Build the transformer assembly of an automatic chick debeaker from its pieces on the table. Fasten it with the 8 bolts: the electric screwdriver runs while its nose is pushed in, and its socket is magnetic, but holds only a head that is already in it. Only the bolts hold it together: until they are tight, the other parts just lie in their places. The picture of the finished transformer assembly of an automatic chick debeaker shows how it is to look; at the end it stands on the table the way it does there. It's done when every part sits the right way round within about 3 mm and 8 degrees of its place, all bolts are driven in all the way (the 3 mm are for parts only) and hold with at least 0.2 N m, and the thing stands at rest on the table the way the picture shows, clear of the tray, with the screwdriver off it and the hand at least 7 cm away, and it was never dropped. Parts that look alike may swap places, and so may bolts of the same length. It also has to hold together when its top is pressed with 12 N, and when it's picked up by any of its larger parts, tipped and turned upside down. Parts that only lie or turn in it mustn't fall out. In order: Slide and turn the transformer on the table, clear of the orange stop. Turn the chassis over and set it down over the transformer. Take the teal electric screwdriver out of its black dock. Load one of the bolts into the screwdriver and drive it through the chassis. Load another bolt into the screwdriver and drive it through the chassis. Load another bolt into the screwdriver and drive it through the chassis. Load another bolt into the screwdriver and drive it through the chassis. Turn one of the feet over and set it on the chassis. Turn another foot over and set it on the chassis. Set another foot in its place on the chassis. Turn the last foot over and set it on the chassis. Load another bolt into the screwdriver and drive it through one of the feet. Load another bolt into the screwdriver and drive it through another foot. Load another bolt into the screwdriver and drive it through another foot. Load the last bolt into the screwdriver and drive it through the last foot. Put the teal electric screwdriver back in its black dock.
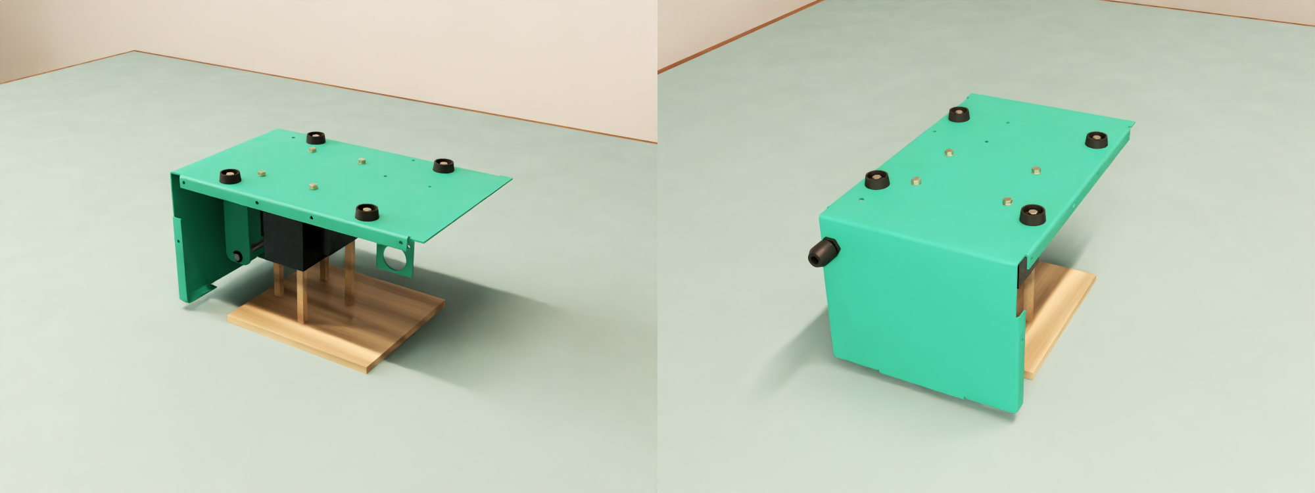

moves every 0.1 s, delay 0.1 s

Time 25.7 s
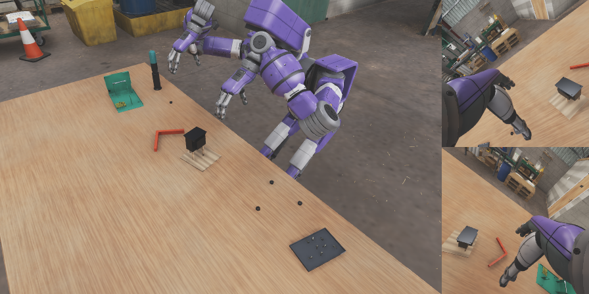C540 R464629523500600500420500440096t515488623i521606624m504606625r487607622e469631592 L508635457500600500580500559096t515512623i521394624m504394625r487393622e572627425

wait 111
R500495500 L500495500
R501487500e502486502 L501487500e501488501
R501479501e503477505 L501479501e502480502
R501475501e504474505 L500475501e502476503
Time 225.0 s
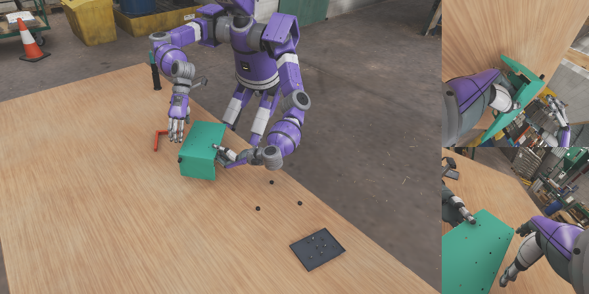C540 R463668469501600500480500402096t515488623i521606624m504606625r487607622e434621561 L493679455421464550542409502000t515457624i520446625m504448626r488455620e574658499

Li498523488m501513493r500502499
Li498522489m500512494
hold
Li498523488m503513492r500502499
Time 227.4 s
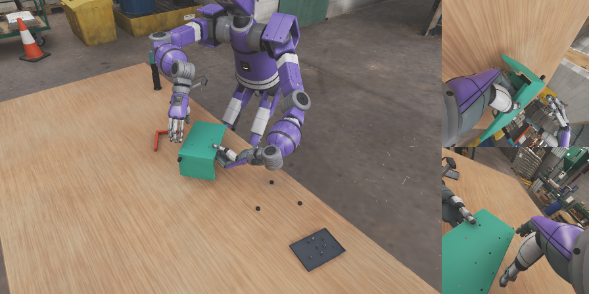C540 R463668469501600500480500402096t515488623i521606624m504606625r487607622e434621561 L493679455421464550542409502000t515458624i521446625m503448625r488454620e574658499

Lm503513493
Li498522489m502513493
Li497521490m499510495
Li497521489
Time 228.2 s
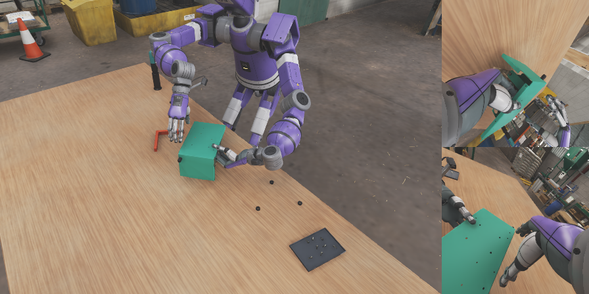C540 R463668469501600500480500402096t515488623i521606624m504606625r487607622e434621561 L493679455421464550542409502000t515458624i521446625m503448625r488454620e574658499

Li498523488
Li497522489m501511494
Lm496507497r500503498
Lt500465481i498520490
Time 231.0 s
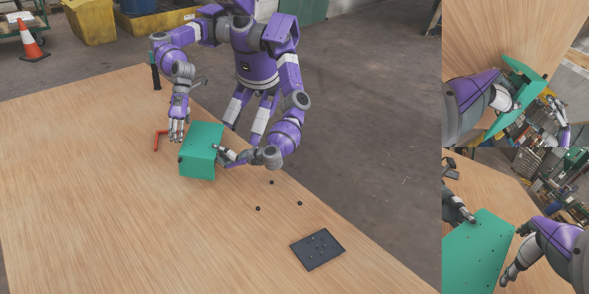C540 R463668469501600500480500402096t515488623i521606624m504606625r487607622e434621561 L493679455421464550542409502000t516458624i522447625m509448626r488454620e574658499

hold
Lm501512493
Li497522488m501513493
Lm500512494
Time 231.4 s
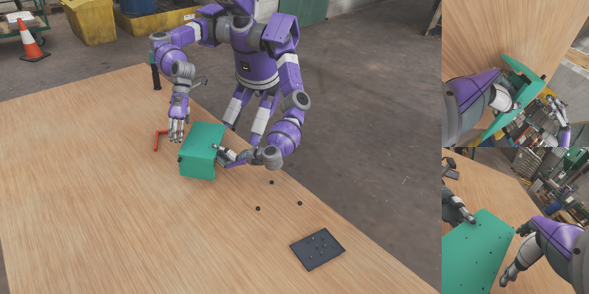C540 R463668469501600500480500402096t515488623i521606624m504606625r487607622e434621561 L493679455421464550542409502000t516458624i522446625m506448626r488454620e574658499

Li497521489m499511494
Lm502513493
Li497522489
hold
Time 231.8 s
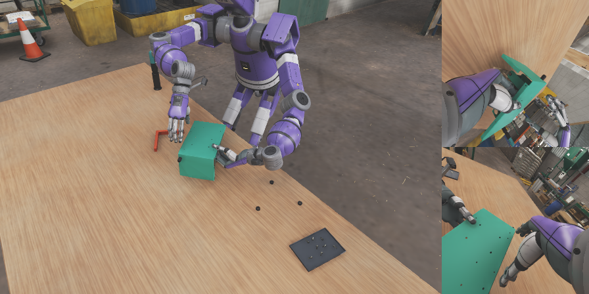C540 R463668469501600500480500402096t515488623i521606624m504606625r487607622e434621561 L493679455421464550542409502000t516458624i522446625m502449625r488454620e574658499

Lm503514492
Li497523488m504514491
Lm503513492r500501499
Lm500511494r500502499
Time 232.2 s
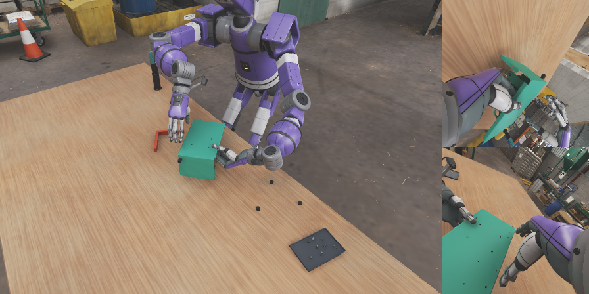C540 R463668469501600500480500402096t515488623i521606624m504606625r487607622e434621561 L493679455421464550542409502000t516458624i522446625m504449626r488455620e574658499

Li497522489m502512493
Li497522488m503513492r500501500
Lm504514491
Li497523488m503513492
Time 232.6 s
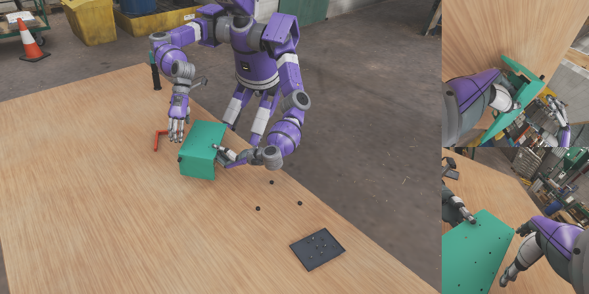C540 R463668469501600500480500402096t515488623i521606624m504606625r487607622e434621561 L493679455421464550542409502000t516458624i521446625m503449625r488455619e574658499

Lm501511494
hold
Li497522489
Lm502513493
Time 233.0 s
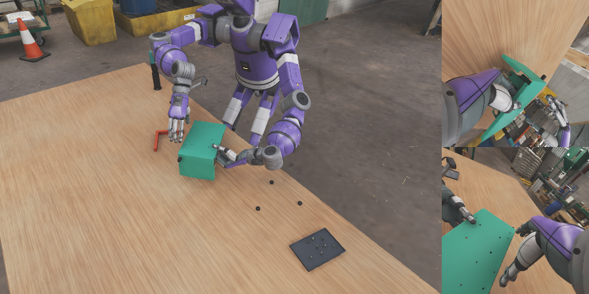C540 R463668469501600500480500402096t515488623i521606624m504606625r487607622e434621561 L493679455421464550542409502000t516458624i522446625m502449625r488454620e574658499

Li497522488m503513492
Li498523488m502512493
Lm499509495
Lm501511494
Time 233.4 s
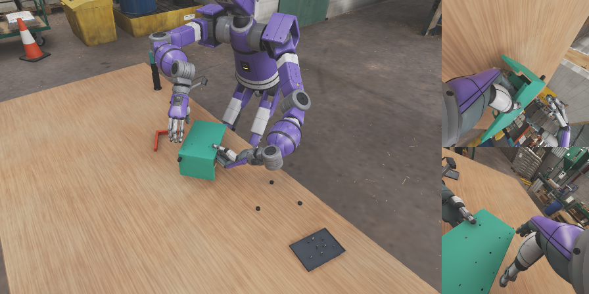C540 R463668469501600500480500402096t515488623i521606624m504606625r487607622e434621561 L493679455421464550542409502000t515458624i521446625m504449625r488455620e574658499

Li498523488m501512494
Lm500511494
Li498523488
Li497522488m503514492
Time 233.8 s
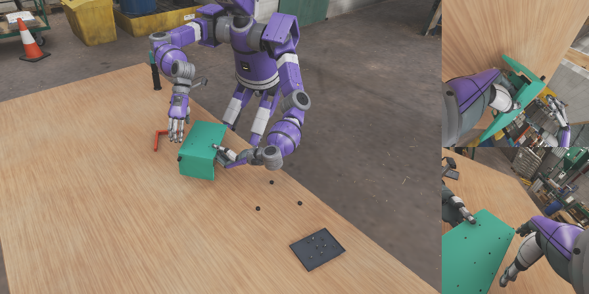C540 R463668469501600500480500402096t515488623i521606624m504606625r487607622e434621561 L493679455421464550542409502000t516458624i522446625m502449625r488454620e574658499

Lm502512493
Lm501511494
Li497521489m500510495
hold
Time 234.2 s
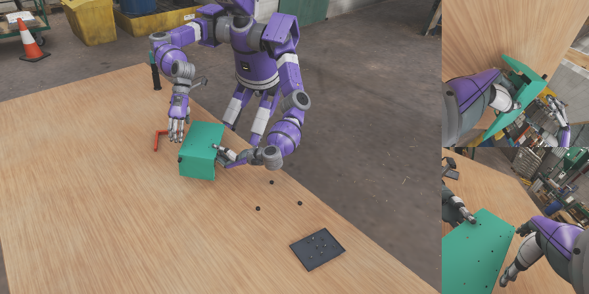C540 R463668469501600500480500402096t515488623i521606624m504606625r487607622e434621561 L493679455421464550542409502000t516458624i522447625m505448626r488454620e574658499

hold
hold
Li497522489
hold
hold
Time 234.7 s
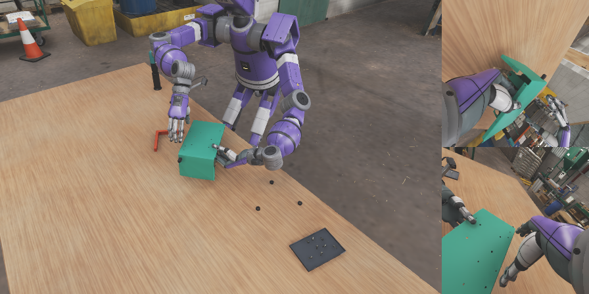C540 R463668469501600500480500402096t515488623i521606624m504606625r487607622e434621561 L493679455421464550542409502000t516458624i522446625m505448626r488454620e574658499

Lr501503498
hold
hold
hold
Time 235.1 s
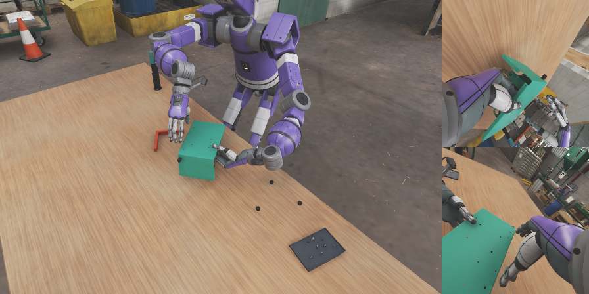C540 R463668469501600500480500402096t515488623i521606624m504606625r487607622e434621561 L493679455421464550542409502000t516458624i522446625m505448626r488454620e574658499

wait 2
L500499501
L499500502
L498502503
L497502504
L497502505501500500500
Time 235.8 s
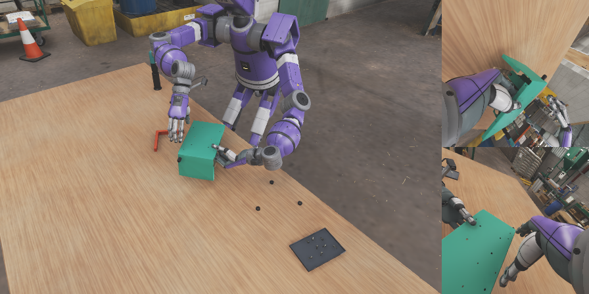C540 R463668469501600500480500402096t515488623i521606624m504606625r487607622e434621561 L492680456421464550542409502000t516458624i522446625m505448626r488454620e574659499

L497502504
L498503503500500499500
L498504502499500499500
L499504502499500499500
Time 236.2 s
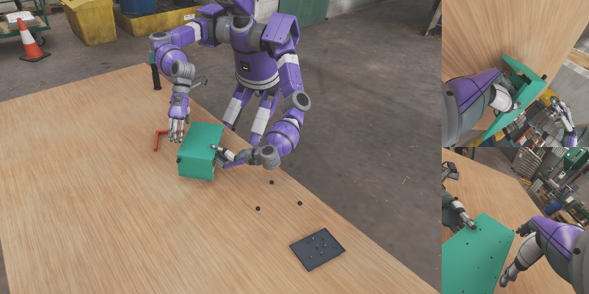C540 R463668469501600500480500402096t515488623i521606624m504606625r487607622e434621561 L491682458420467550540408502000t516458624i522446625m505448626r488454620e575660500

L500502501
L501501500499500499500t500472486i497518491m500508496r500502499
Lt499489496i499507497m500503499r500501500
Lt500501500i500499500m500499500r500499500
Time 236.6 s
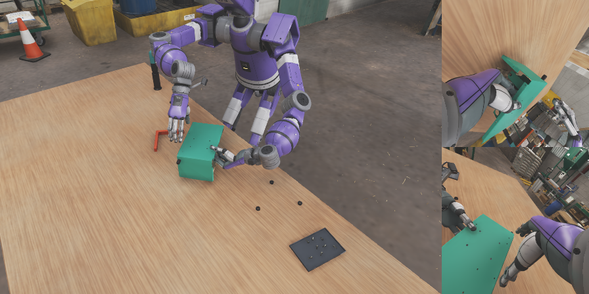C540 R463668469501600500480500402096t515488623i521606624m504606625r487607622e434621561 L491683458420469551538408504000t516456624i522447625m505449625r488454620e575660500

Lt500504500m500497500r500498500
Lt500505500i500496500m500496500r500496500
Lt500505500i501495500m500496500r500496500
Lt500506500i500492501m500494500r500492501
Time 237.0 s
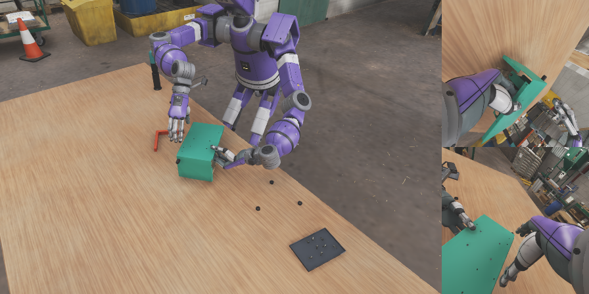C540 R463668469501600500480500402096t515488623i521606624m504606625r487607622e434621561 L491683458420469551538408504000t516460624i522446624m505446625r488451620e575660500

Lt499506500m500494500r500490501
Li499497501m499496500
Li499500500r500495501
Lt500503500i499499500m499497500r499495501
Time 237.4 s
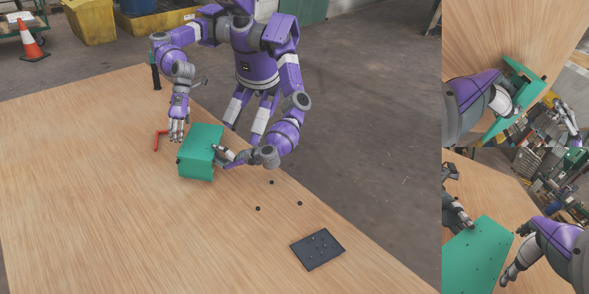C540 R463668469501600500480500402096t515488623i521606624m504606625r487607622e434621561 L491683458420469551538408504012t515466624i522439625m505440625r488441621e575660500

L501500500t500506501i499495500m500494500r499492501
L502500500501499500500
L503500500503496499500t500504500r500496500
L502500501505493498500
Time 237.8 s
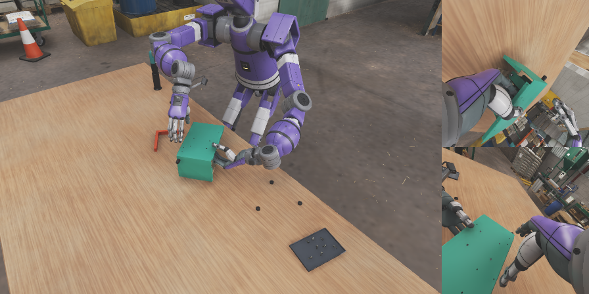C540 R463668469501600500480500402096t515488623i521606624m504606625r487607622e434621561 L492683458419468549538408503022t515472625i521435625m504434625r487434622e576660500

L501499502507492497500
L501499503507492497500
L502499503507492497500e520498505
L502499503507492497500
